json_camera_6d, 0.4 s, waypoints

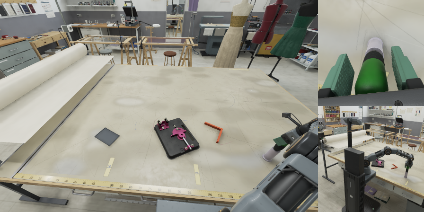R 653 179 673, -13 53 84, 92 -25 30, 56. Base. Camera 1502, 0 -77 -64
{"arm": {"position": [0.653, 0.179, 0.673], "rotation": [-0.368, -0.812, 0.453, 0.921, -0.250, 0.301], "gripper": 0.056}, "base": [0.000, 0.000, 0.000]}

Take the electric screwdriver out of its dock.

{"arm": {"position": [0.653, 0.179, 0.673], "rotation": [-0.369, -0.812, 0.453, 0.920, -0.251, 0.300], "gripper": 0.027}, "base": [0.000, 0.000, 0.000]}
